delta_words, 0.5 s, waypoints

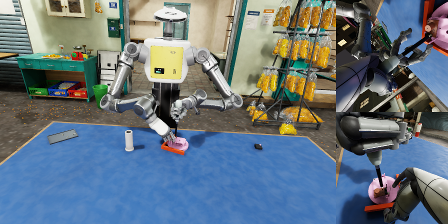R 28 573 880, 28 86 43, 68 14 -72, 43, tips 12 10 131, 16 91 132, 7 47 80, -11 44 71. L 70 425 831, -12 10 -99, 99 -10 -13, 0, tips 18 -47 133, 18 -60 134, 7 -42 81, -10 -39 76. Base. Camera 628, 2 43 90, 100 -5 0

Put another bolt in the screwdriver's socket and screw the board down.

R right 0 close 1t500501500i500500499m500500500r500500499 L down 7 tipaway 0t500497499i500504499m501499496r500497493 B500500500
